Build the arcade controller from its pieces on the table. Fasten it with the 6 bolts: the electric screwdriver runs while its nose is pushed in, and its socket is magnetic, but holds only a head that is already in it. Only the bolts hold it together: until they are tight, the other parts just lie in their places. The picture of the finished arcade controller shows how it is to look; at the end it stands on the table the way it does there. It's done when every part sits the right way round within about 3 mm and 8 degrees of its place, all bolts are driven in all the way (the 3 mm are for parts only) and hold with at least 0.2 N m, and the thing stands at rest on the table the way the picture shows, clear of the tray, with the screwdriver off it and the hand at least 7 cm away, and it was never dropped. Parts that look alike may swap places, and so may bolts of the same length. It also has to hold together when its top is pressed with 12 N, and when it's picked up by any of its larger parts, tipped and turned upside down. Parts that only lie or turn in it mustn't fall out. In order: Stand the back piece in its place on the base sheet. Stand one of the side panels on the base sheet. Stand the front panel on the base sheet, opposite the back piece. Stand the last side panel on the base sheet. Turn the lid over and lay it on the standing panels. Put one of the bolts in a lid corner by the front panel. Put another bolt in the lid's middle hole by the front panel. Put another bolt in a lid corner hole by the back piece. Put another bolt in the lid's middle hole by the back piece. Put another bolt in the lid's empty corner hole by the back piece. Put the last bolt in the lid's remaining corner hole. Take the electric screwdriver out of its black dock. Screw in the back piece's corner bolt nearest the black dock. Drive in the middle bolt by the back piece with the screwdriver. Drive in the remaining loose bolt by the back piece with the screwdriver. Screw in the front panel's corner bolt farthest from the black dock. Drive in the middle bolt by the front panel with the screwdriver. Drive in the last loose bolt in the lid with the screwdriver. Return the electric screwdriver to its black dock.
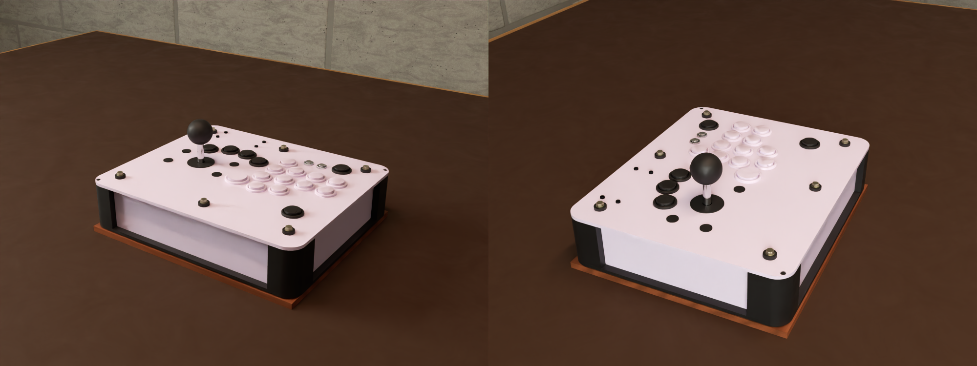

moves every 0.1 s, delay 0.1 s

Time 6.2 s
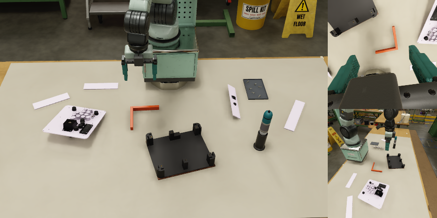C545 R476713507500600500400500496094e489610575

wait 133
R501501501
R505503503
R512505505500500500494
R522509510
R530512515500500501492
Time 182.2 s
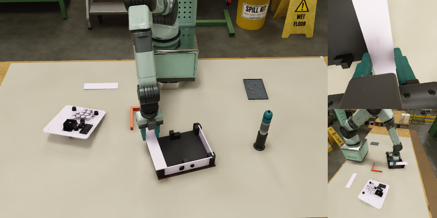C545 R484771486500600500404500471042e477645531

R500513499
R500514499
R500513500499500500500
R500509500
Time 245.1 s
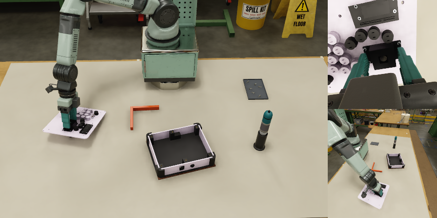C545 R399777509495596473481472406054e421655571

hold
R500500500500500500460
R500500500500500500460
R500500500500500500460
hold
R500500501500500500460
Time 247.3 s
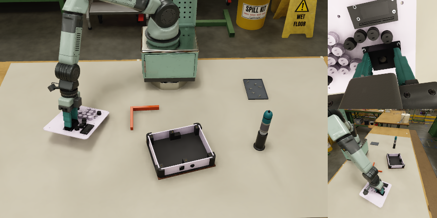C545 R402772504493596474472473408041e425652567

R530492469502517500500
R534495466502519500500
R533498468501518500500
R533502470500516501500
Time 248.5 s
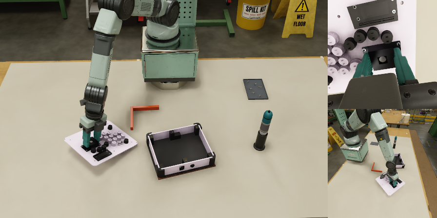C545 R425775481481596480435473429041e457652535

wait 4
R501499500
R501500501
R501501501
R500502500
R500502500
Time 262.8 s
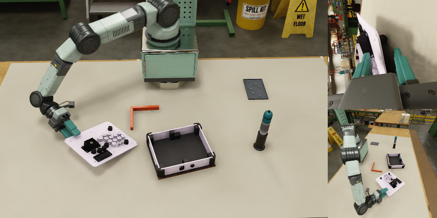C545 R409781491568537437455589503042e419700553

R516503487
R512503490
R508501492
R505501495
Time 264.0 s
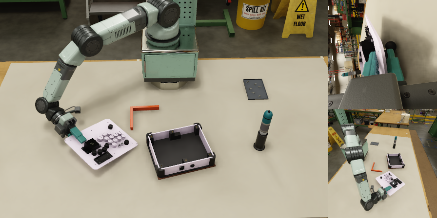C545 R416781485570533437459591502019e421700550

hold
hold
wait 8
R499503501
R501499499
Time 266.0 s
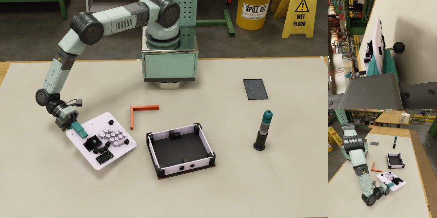C545 R421764481568538437453588502007e426678547

R509457498492494515500
R510454499490493518500
R513454498489492519500e519452509
R514456498488490519500
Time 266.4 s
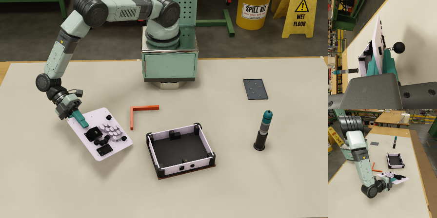C545 R424747480562547437432572486007e434657549

R516459499487489520500
R517465500487489520500
R517473501487489519500
R518477502486487520500
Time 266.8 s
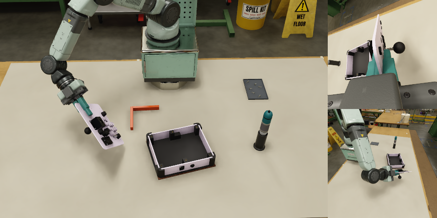C545 R431732479556554437418544464007e443641553

R518483503486487520500
R518486502486487519500
R517492503485487519500
R516496505484486519500
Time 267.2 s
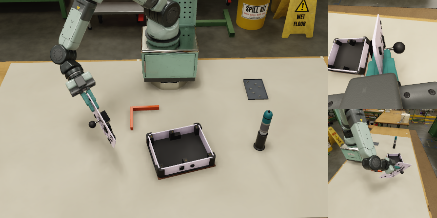C545 R438726480551557436418509443007e449633557

R516502506484487518500
R515507507483487518500
R515512508482487518500
R513516509482487518500
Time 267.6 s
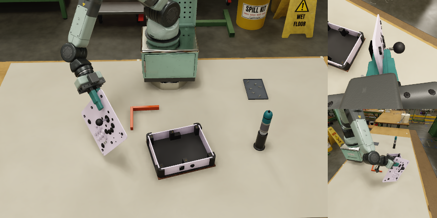C545 R445728482548555431433472431007e449631560

R512521509481487518500
R510526510481487518500
R508530509481488517500
R507535509480488517500
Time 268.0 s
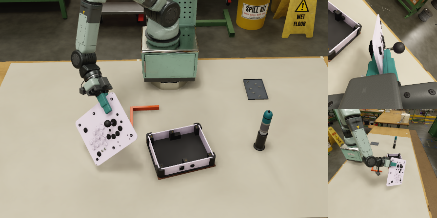C545 R450738486547548426456440433007e442638558

R506539508479489517500
R503540508479490516500
R503543508479491516500
R502543508480492515500
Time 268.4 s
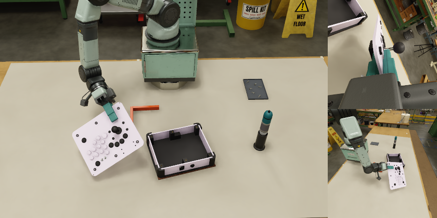C545 R452752489549538422479417447007e433652554

R501541507482493514500
R498536506484494512500e481549499
R498528504487495509500
R500520502491497506500
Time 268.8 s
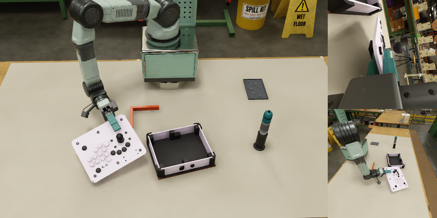C545 R452770492551528419501405468007e424673552

R500512500494499504500
R499505500
hold
R499498500497500501500
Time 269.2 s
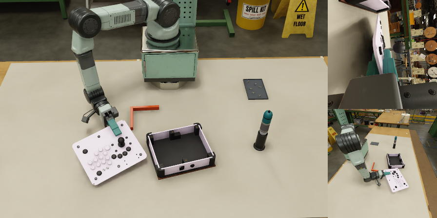C545 R452776492552525418507403475007e422681552

hold
R500498500497500501500
hold
hold
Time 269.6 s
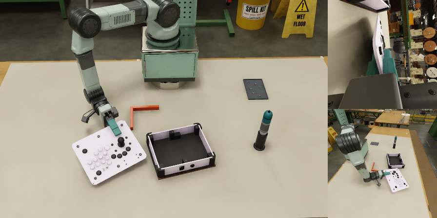C545 R452776492552524418508403477007e422681552

hold
R500499500
R500501499
R500503499
R500503500
R500503500
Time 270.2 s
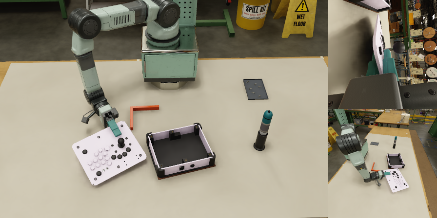C545 R452777492552524418508403477007e422682552

R500503500
R500504500
R500503501
R500498500
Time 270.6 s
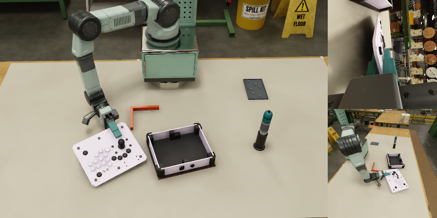C545 R452779492552524418509403477007e421684551

hold
hold
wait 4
R499500500499500500514
R499500500499500500505
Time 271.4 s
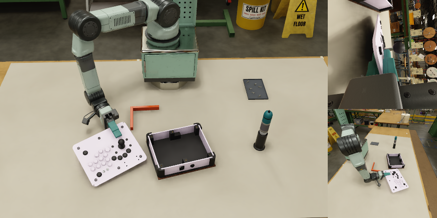C545 R452779492552524418508403477007e421684551

R500500500499500500513
R500499500498500500500
R500499500498500500513
R499500501498500500500
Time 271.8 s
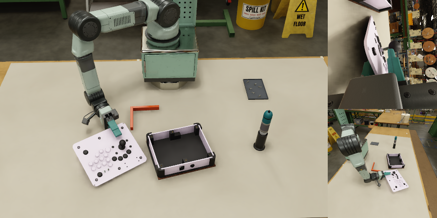C545 R452778492552523418508403478028e421684552

R499500500498500500512
R499499500497500500500
R500499500497500500513
R500500501498500500500
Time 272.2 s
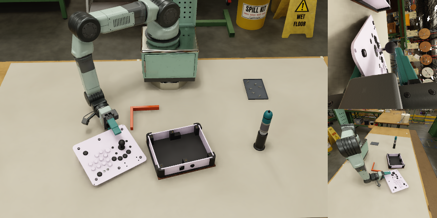C545 R451778492552520417509402482053e420685552

R501500501498499500513
R501499501498499500500
R500499501498500500508
hold
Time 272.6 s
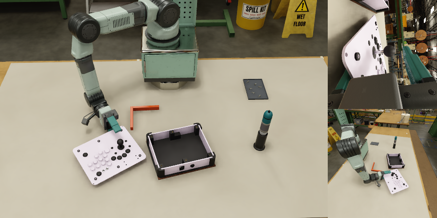C545 R452778493553517417509402485080e420687553

R500500500499500500504
R500500500499500500500
hold
hold
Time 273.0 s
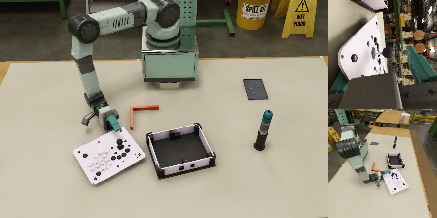C545 R452778493552516416509401486086e419688553

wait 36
R499500501
R497500503
R495501507
R492501513
R489501518
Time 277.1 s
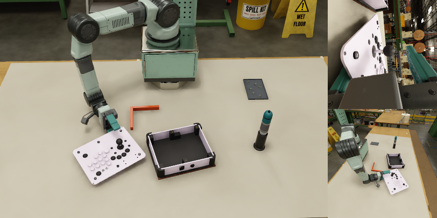C545 R450778495552516416509401486085e419688554

R486501522
R485499524
R486495524
R488489520500499500503
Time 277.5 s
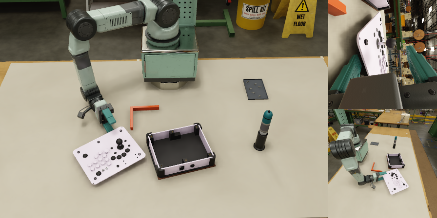C545 R444778504552516416509401486085e416688559

R491483514500499503500
R495479507500499507491
R501479500501498513500
R505481494503496520481
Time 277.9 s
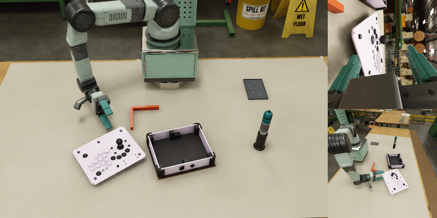C545 R441771509552520417515402486088e415680562

R507486491504494527500
R507491489505492532476
R507494489505490534500
R507494488505489535472
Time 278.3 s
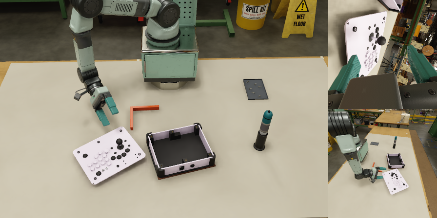C545 R444766505546545423554417484083e425661557

R508495489506487533500
R508495489507486532494
R508495489508485532500
R508495488508484532496
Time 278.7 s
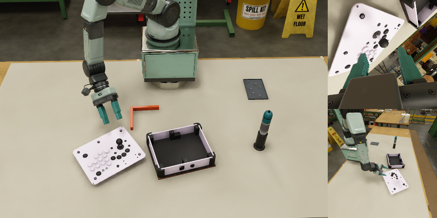C545 R447764500532570436588453493056e442645550

R508495488509482531500
R508495487510482530496
R508496488511481529500
R509497488512481528500
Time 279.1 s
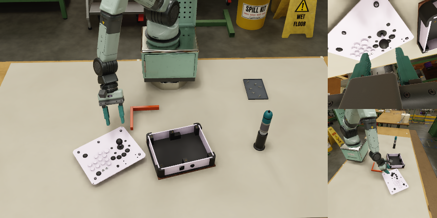C545 R450762495512587452599494514048e462635545

R510497488513480527500
R509500489513481525500e510498498
R506502490512483522500e486503502
R503504491511486519503
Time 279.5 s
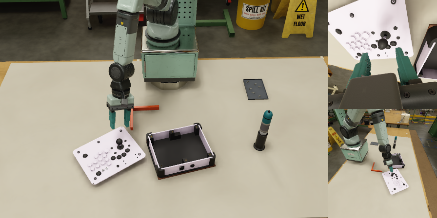C545 R454762491488594468587525543048e474633543

R503507493509488514500
R503511493507491511496
R500510494504494507500
R500509497
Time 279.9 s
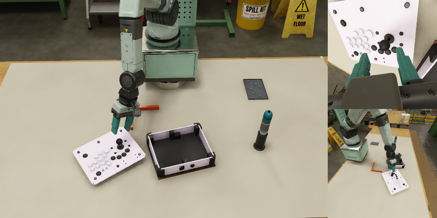C545 R455765487474594477573535559046e472636540

R498505499
hold
hold
hold
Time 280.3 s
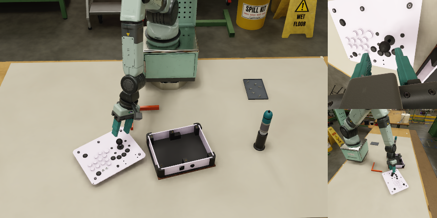C545 R454766487474594477572535560046e473639537

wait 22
R500501500
R501503500501499500500
R501506499e496505497
R499511498500498500500
R498515497500498500497
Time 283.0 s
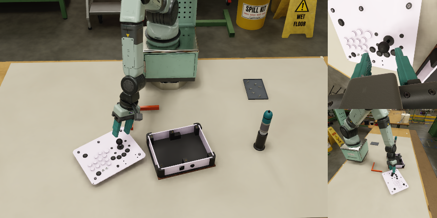C545 R455768487474594477572535561046e473641536

R497518497500498500507
R496519495500499500505
R496520496
R496517496500500500507
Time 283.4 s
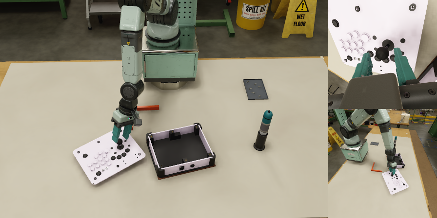C545 R453776485475594477570534563041e473647531

R496514497
R497510497
R498506498
R499503499
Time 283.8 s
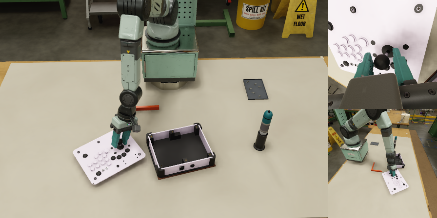C545 R452781484475594477570534563038e472651529

hold
hold
R500500500500500500462
hold
hold
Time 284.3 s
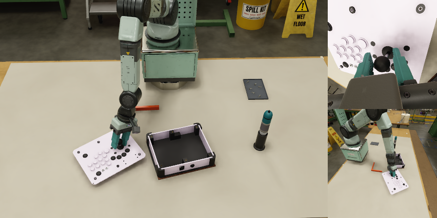C545 R452782484475594477570534563038e472651528

hold
hold
hold
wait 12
R500498500
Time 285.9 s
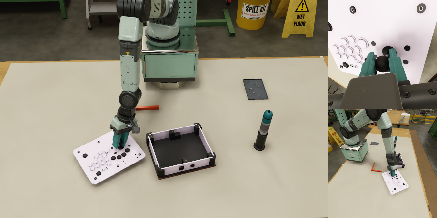C545 R452782484475594477570534563026e472651528

R500496500
R501490500
R502484499
R508476498498501501500
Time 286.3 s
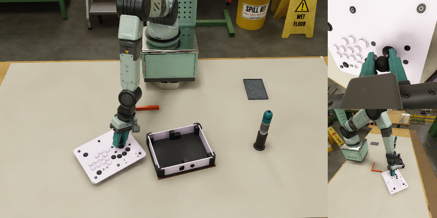C545 R452780484475594478570533563026e472650529

R516474497498502501500
R527473496499503502500
R535475497499504502500
R542477498499505502500
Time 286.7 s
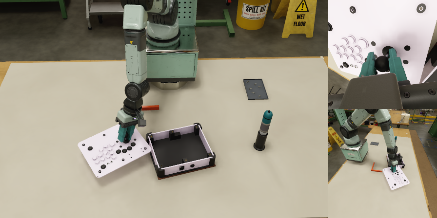C545 R462769484473594478573535559026e477642534

R545480498498506502500
R547482499499507501500
R547483499499507501500
R548485498499506502500
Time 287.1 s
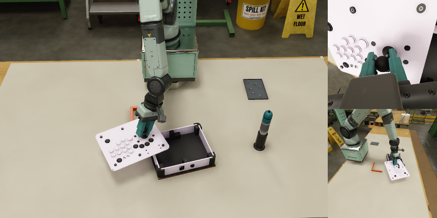C545 R479763483470593480577536552026e485638535

R551487498498506502500
R547490498498507502500
R547494498499507502500
R542500498499506502500
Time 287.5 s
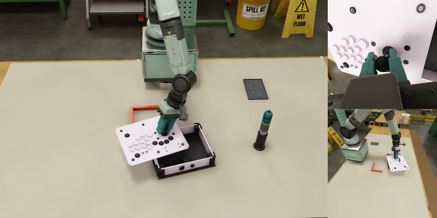C545 R501759483466592483582538543026e498638534

R536504499499505501500
R524506500499503501500
R515507500
R506507500
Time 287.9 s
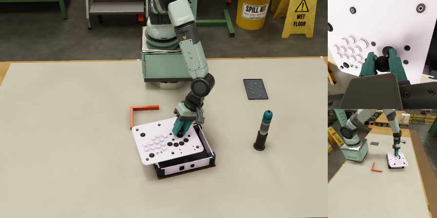C545 R512762483465592484584539538026e505642532

R503505499499500501500
R500502500499501502500
hold
hold
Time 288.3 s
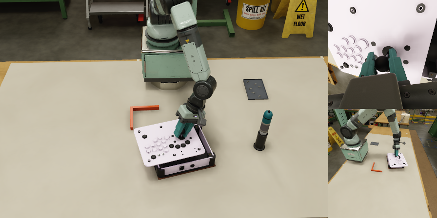C545 R513764483464592484584540537026e507643531

hold
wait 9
R503499500
R507499502
R514500505
